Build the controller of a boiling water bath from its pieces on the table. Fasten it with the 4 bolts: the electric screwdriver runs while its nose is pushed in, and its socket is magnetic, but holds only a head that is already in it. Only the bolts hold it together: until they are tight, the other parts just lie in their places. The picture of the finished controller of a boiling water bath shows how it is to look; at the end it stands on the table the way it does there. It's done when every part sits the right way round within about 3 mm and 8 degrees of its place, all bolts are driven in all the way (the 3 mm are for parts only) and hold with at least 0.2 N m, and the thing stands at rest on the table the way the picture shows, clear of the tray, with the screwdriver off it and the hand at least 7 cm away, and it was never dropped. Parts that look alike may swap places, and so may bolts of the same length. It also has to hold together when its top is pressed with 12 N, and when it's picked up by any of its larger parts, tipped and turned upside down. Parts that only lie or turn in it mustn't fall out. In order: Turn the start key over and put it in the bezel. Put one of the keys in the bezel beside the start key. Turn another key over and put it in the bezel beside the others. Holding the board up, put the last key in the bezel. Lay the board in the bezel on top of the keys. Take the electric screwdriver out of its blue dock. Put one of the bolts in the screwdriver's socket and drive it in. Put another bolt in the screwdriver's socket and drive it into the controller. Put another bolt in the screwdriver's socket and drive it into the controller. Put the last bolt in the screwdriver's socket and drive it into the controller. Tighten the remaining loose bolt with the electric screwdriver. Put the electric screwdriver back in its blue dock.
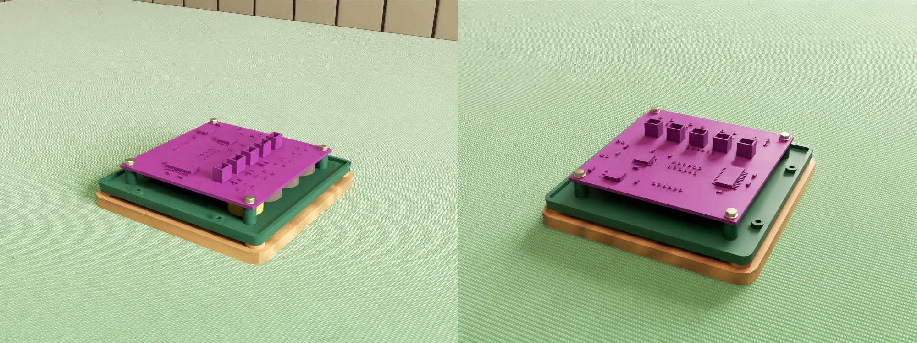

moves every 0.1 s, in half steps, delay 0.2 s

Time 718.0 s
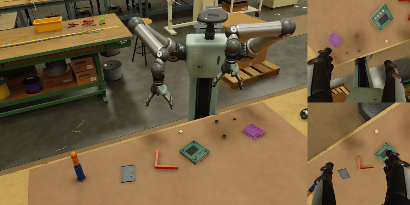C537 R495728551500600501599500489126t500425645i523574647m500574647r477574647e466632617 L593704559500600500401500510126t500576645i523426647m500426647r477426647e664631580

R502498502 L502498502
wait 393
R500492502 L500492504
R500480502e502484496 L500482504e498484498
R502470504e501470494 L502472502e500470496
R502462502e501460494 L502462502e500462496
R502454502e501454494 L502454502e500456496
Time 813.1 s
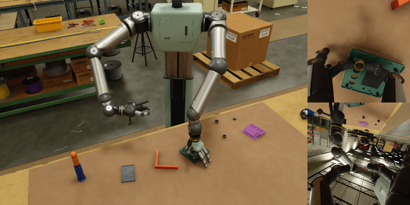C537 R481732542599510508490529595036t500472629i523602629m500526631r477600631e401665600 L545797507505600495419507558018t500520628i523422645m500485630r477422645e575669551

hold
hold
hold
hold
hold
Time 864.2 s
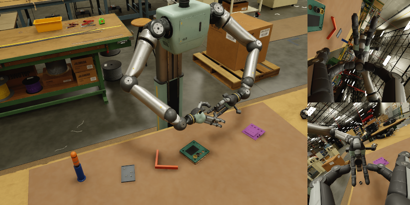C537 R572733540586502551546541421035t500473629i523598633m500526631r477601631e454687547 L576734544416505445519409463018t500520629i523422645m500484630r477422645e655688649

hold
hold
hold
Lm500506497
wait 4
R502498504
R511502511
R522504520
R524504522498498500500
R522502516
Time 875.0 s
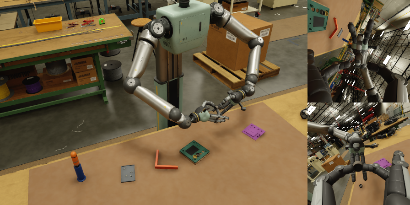C537 R578734545585503552547541421018t500480629i523589640m500516630r477578645e458690547 L585733550416505445519409463038t500529630i523398630m500473632r477400632e659685656

Lt500533504i500520510m500473504r500515507
hold
Lt500509498m500493499r500503500
Lt500504499r500501500
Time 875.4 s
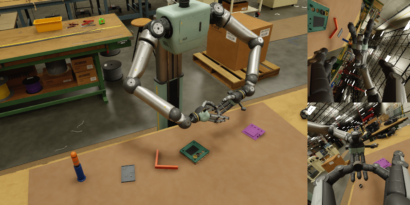C537 R578734545585503552547541421018t500480629i523589640m500516630r477578645e458690547 L585733550416505445519409463116t500566647i523422644m500433647r477423646e659685656

hold
hold
hold
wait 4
R494498499 L507504505506500497500t500496500i500504500m500504500r500504500
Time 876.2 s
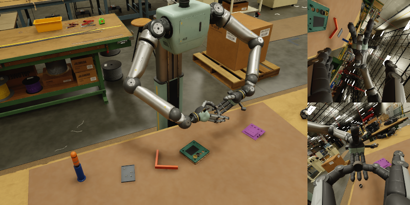C537 R578734545585503552547541421018t500480629i523589640m500516630r477578645e458690547 L585733550416505445519409463126t500576645i523426646m500426646r477426646e659685656

R485498494 L519512508515500494500t500495500i500506500m500506500r500506500
R479500488498502502500 L537522510529498491500t500495500i500505500r500505500
R478506486492502505500 L554534514543496485500t500498501i500501501m500501501r500501501
R478518482483500512500 L566542517552492482500t500494502i500503501m500503501r500503501
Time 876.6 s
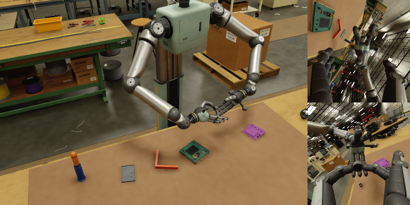C537 R576734544585503552546541421018t500480629i523589640m500516630r477578645e457689547 L588736550417512446516412456123t500572645i523431647m500431647r477431647e660684656

R477532476470498521500 L572548516558488480500t500493502i500504501m500504501r500504501
R477544470459498531500 L576552516558484478500
R474550467452496537500 L572552516556482476500
R472552467450492540500 L570550519556478476500t500504498i500497499m500497499r500497499
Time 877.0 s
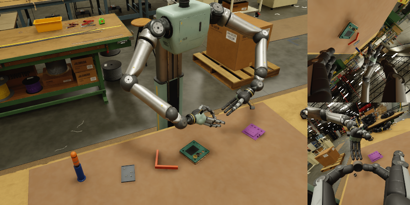C537 R572739540585517551543535417018t500480629i523589640m500516630r477578645e455684545 L600745553423539450511430429116t500567647i523434647m500434647r477434647e665675656

R472552465450490540500e515462470 L570548517554474474500i500497499m500497499r500497499
R475554469450488542500 L570550517551472472500
R475556469450488544500 L572550518549470471500e490476447
R476558468454484543500 L572550516547468471500
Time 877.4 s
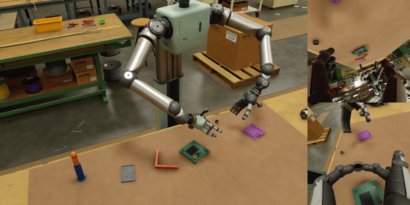C537 R565753530569561539541511409018t500480629i523589640m500516630r477578645e455676539 L619759557443573463517466407118t500568646i523433647m500433647r477433647e667668652

R478560466457482545500 L572550516545466467500
R478560466457482549500 L570554517543464465500
R478560468459480549500 L568554513538462464500
R481558474465480546500 L560554512532464464500
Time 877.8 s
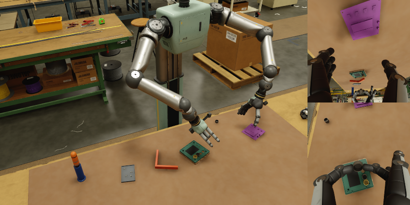C537 R559768522540590519551496414018t500480629i523589640m500516630r477578645e464673534 L636770561469593481537493407119t500569645i523432647m500432647r477432647e664664641

R484554482468482544500 L551550511526468465500
R489550487477488533500 L535542510517476474500
R493552493 L517532508509488487500
R494546499e527516507 L505520506
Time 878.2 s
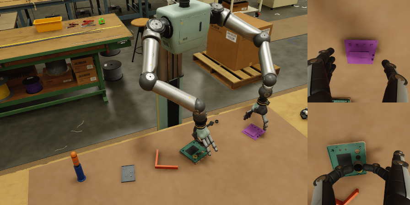C537 R555780516508600499565494424018t500480629i523589640m500516630r477578645e482675531 L650782564496600499559501419119t500569645i523432647m500432647r477432647e656667628

R496534502498500500500 L498508502
R498520502
R500508504
hold
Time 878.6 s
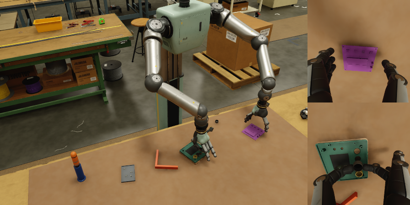C537 R554790515504600496566495425018t500480629i523589640m500516630r477578645e489678532 L651786564499600501561501421119t500569645i523432647m500432647r477432647e652670624

hold
R498498502
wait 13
R500504500
R500510498502500502500
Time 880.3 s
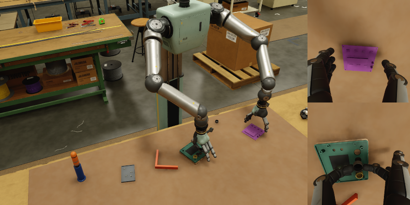C537 R554790515504600496565494425018t500480629i523589640m500516630r477578645e489679533 L651786564499600501561501421119t500569645i523432647m500432647r477432647e652670624

R498512500
R500508504
R500504504
hold
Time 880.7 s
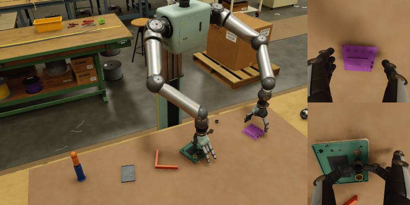C537 R554793514503600497565496425018t500480629i523589640m500516630r477578645e490680533 L651786564499600501561501421119t500569645i523432647m500432647r477432647e652670624

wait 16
R498500500
R498502500
R498504500
R498504502
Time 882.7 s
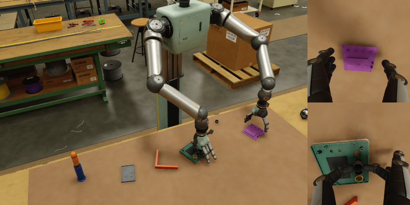C537 R554793514503600497565496424018t500480629i523589640m500516630r477578645e491680534 L651786564499600501561501421119t500569645i523432647m500432647r477432647e652670624

R498506502
R498506502
R498504502
R500504502
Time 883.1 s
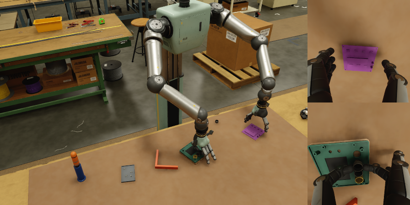C537 R554795514503600497565496425018t500480629i523589640m500516630r477578645e491681534 L651786564499600501561501421119t500569645i523432647m500432647r477432647e652670624

R500504502
hold
R498504502
hold
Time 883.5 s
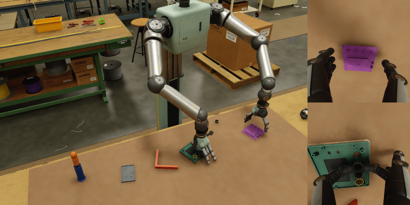C537 R554796514503600497565496425018t500480629i523589640m500515630r477578645e492682534 L651786564499600501561501421119t500569645i523432647m500432647r477432647e652670624

R498504502t500504499m500494498
hold
R498498502
hold
